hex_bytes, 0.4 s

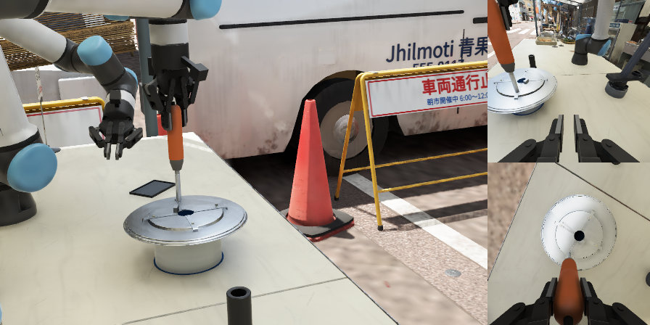R -152 265 1180, -1 100 1, -68 0 -73, 32. L -317 369 1316, 5 42 -91, -99 -9 -10, 14. Camera 557, -1 30 95, 100 4 0

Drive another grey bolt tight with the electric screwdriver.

8017FE80B80180080DBEA800800800800800800D60
